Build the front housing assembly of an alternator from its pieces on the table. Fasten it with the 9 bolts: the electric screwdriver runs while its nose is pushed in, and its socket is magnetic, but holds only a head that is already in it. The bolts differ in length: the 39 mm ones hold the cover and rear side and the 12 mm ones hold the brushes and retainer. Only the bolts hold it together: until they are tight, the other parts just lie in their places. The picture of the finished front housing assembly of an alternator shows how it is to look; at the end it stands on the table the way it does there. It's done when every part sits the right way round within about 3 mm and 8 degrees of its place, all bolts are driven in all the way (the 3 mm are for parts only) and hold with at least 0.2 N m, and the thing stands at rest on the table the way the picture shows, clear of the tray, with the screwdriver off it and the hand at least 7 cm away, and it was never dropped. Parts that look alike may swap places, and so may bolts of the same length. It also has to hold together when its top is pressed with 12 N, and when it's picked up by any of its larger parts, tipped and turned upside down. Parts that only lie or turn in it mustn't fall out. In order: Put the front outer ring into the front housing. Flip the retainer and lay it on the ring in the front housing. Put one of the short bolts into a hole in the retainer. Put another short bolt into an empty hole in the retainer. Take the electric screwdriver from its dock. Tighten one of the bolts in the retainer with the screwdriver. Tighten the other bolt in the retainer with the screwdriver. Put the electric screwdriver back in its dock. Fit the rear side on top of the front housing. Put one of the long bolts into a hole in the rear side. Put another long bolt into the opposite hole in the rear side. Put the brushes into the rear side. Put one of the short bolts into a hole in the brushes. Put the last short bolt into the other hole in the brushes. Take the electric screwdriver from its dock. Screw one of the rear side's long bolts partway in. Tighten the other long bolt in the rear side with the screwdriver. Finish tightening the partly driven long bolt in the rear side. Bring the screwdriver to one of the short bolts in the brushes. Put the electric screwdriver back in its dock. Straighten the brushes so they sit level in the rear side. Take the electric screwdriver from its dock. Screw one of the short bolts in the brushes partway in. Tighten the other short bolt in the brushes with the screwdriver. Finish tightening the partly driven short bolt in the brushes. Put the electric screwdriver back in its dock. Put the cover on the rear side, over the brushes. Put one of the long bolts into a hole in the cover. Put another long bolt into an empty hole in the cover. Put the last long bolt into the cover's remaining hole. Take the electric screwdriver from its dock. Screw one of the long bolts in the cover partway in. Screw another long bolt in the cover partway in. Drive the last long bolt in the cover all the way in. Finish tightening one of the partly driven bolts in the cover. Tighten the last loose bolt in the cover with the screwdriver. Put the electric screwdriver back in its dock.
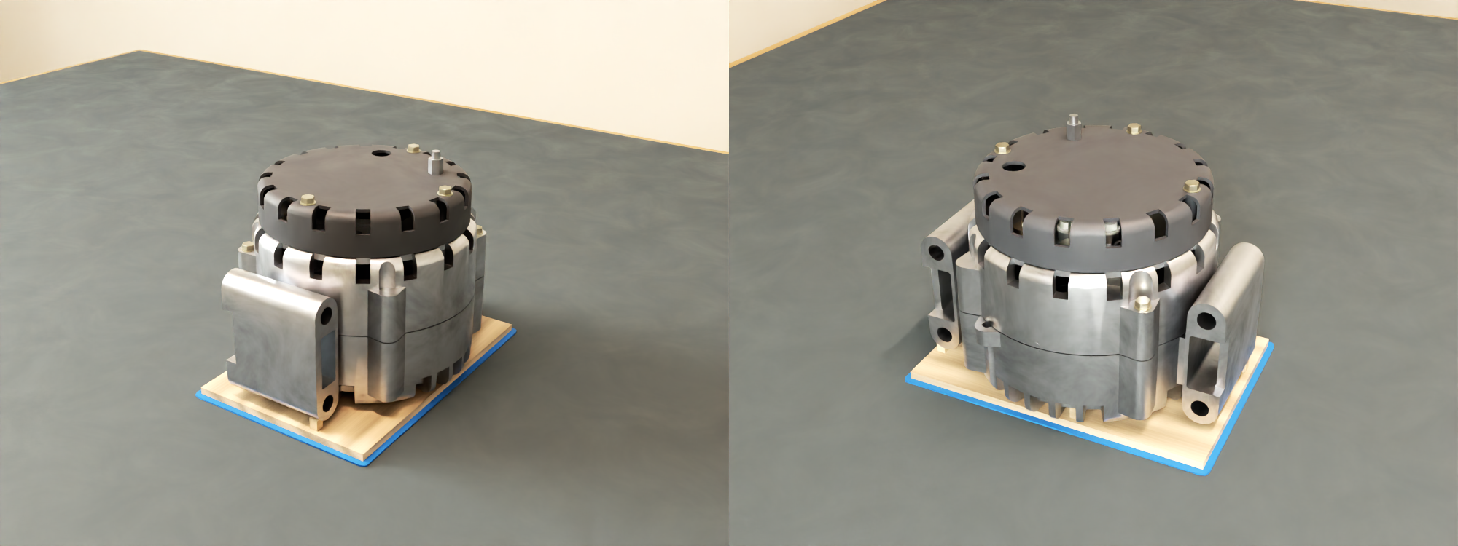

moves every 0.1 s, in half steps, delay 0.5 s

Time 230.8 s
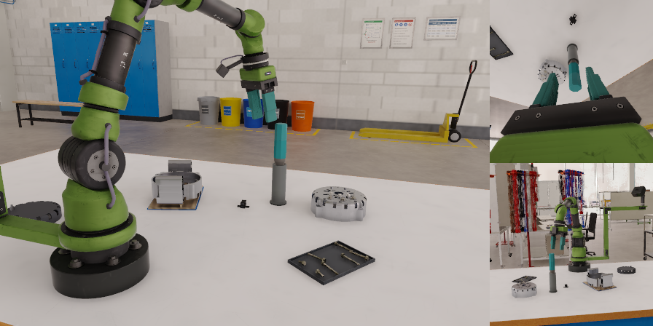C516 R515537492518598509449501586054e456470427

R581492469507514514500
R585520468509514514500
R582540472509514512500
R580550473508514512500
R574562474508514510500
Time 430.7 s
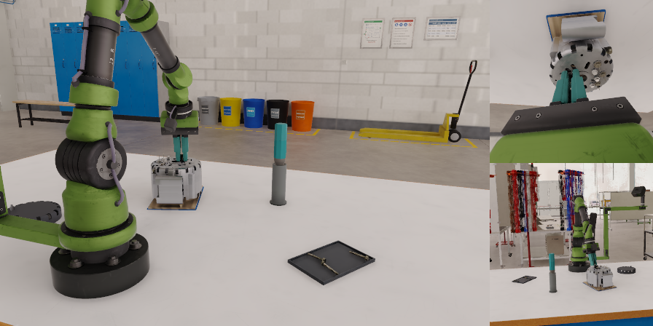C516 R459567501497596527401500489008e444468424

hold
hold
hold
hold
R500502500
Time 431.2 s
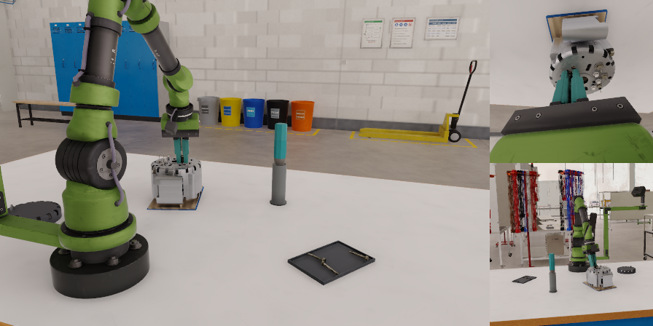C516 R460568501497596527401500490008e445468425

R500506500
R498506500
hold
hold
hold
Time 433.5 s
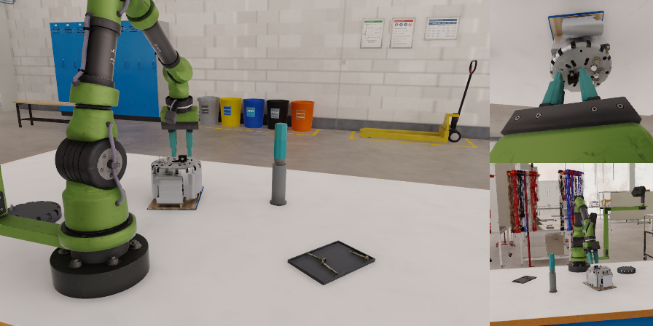C516 R460563502498598520401500490038e444468425

R499486506476500499500
R499490504484500498500
R502496502492500498500
R500498502496500499500
R500500500
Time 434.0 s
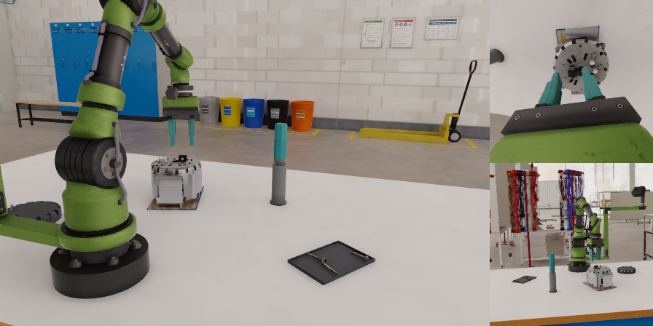C516 R460557505502600491401501490040e447472437

hold
hold
hold
hold
hold
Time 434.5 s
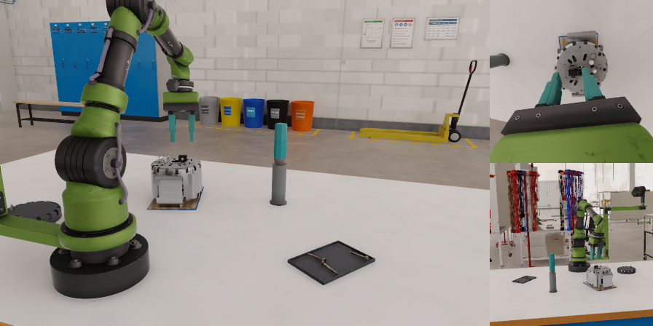C516 R459555506503598480401501489040e448475444

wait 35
R509498496502504500514
R529492490506510501500
R551484483510516500500
R569478475514520501500
R585476470518524500500
R593474468519528498500
R597472471519528498500
R596472473517528496500
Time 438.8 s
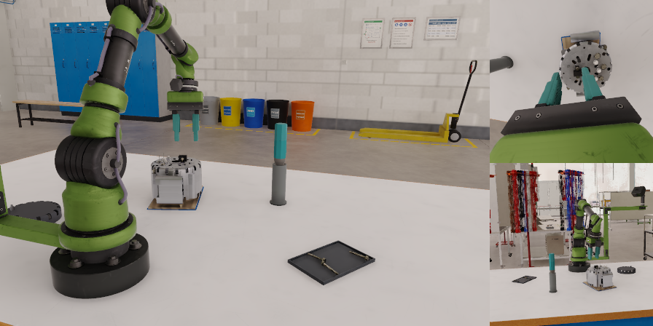C516 R464554504501598482400500494041e448475442

R596470475518528494500
R596470475518528494500
R595472472518528494500
R592474474518526494500
R579476477514522493500
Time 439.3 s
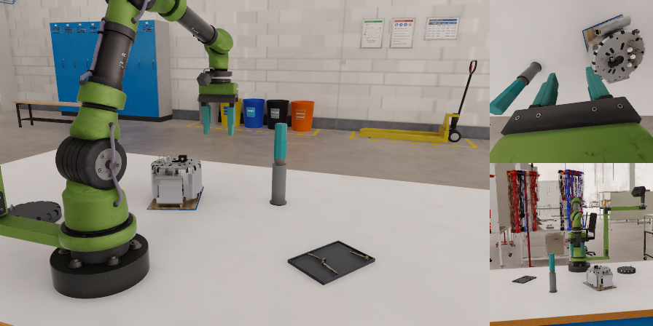C516 R488547496500600499402500519054e451471432

R560482481510516494500
R538488488507510495500
R518494494
R502500498500502500500
hold
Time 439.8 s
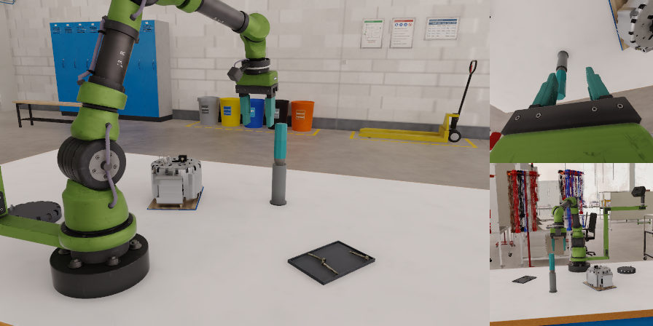C516 R513540489507599515410500543054e454470427

hold
R500500502
hold
hold
hold
hold
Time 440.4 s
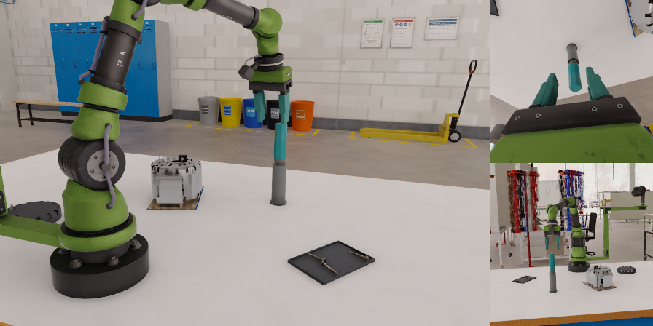C516 R520538487511598518413500549054e456470426

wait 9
R508508512
R516520530
R521532544
R524540549
R522548538
R515552524
R511550515
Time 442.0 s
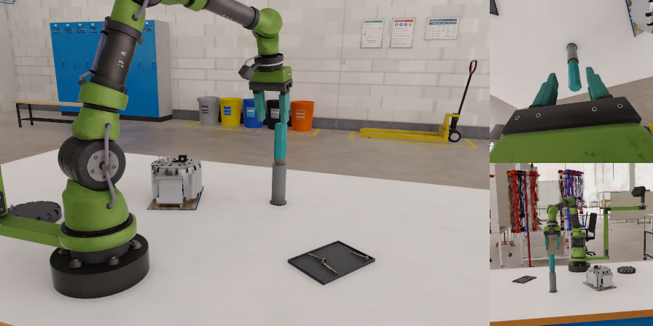C516 R521538488511598518413500549054e457471427

R508548510
R505540507
R503530505
R502516502
hold
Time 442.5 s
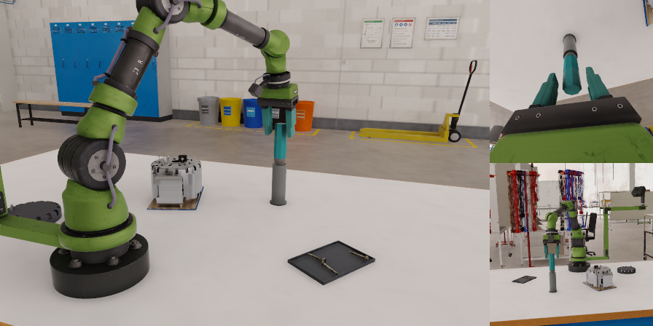C516 R526550498510598518413500549054e465477436

hold
R500500500500500500460
R500500500500500500460
R500500500500500500460
hold
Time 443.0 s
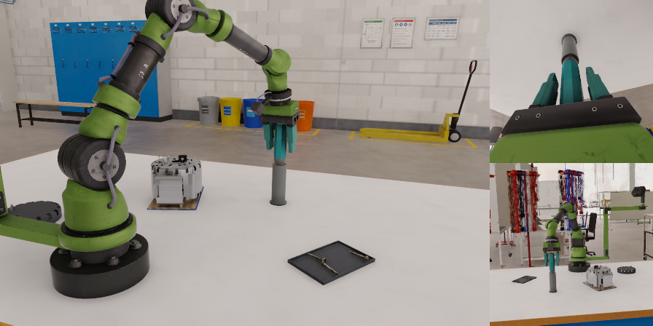C516 R527559500510598518413500549054e467479439

R500500500500500500460
R500500500500500500490
R500500500500500500490
R500500500500500500490
hold
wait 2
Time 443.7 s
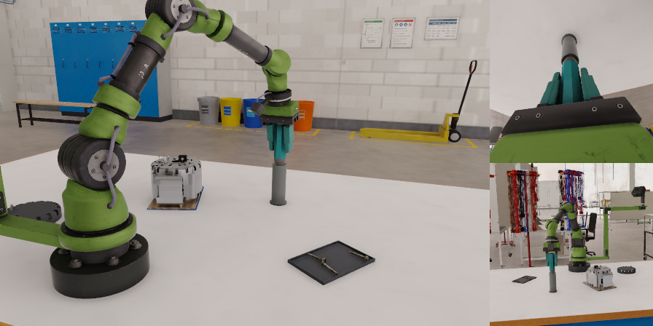C516 R527559500510598518413500549036e467479439

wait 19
R500492500
R500472500
R500448500
R500430500
R502424500
R500426500
R500428502
R499426504
R488432499500504500500
R460450489500510500500
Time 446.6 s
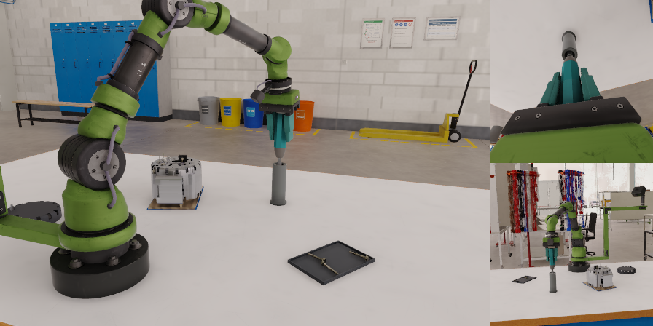C516 R527550500510598518413500549036e466478438

R433470479500518500500
R418488471500522500500
R409496467500524500500
R404496464500526500500
R402496461500526502500
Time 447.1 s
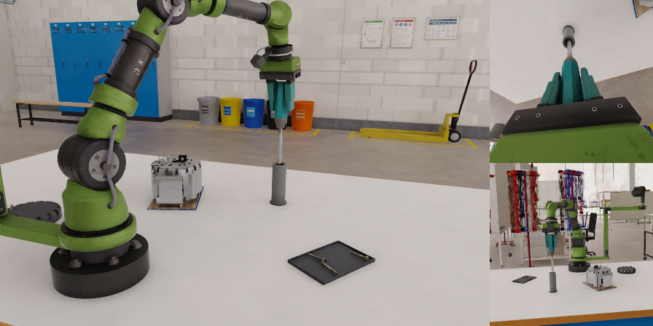C516 R526530500511598518414500550036e464476436

R404496464500526502500
R405494466498526502500
R405494466498526500500
R403496466500526500500
R401496465500526502500
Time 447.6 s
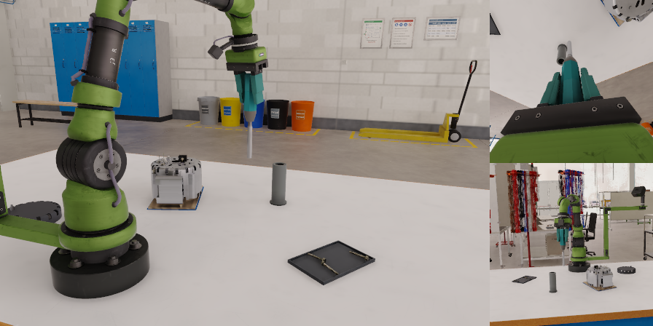C516 R504526492515598516426500567036e447468422

R403494468500526502500
R408494471500526502500e470506460
R420494473500522500500
R437494477498516500500
R457496482500510502500
